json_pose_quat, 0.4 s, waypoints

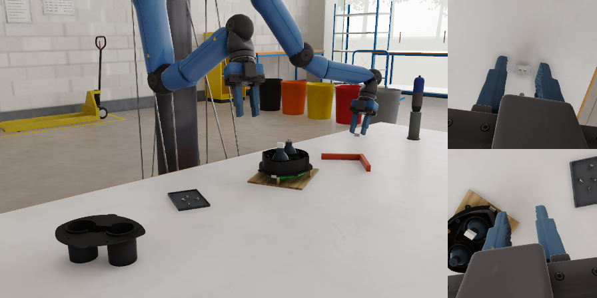R 484 -179 206, 35 -19 -92, -35 -93 6, 32. L 331 563 22, 5 -42 -91, -99 -12 0, 36. Base. Camera 1272 -910 389, -75 62 -25, 64 77 -1
{"right": {"position": [0.484, -0.179, 0.206], "rotation": [0.065, 0.964, -0.170, 0.191], "gripper": 0.032}, "left": {"position": [0.331, 0.563, 0.022], "rotation": [0.144, 0.731, -0.647, 0.161], "gripper": 0.036}, "base": [0.000, 0.000, 0.000]}

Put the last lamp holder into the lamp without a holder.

{"right": {"rotation": [0.068, 0.964, -0.172, 0.190]}, "left": {"position": [0.331, 0.564, 0.018], "rotation": [0.143, 0.731, -0.647, 0.161]}}
